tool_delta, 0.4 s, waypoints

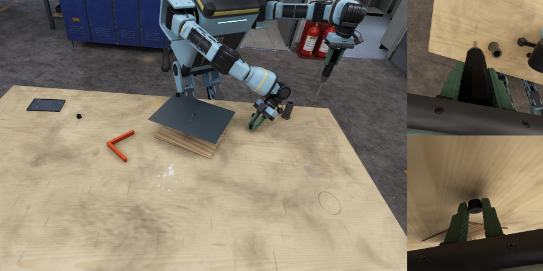R 317 811 1036, -51 81 -30, 52 1 -85, 21. L 616 495 1131, 0 100 1, -100 0 -10, 33. Base. Camera 837, 6 65 75, 100 -10 0

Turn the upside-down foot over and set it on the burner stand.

R501501490501525489479 L500500498500500500467
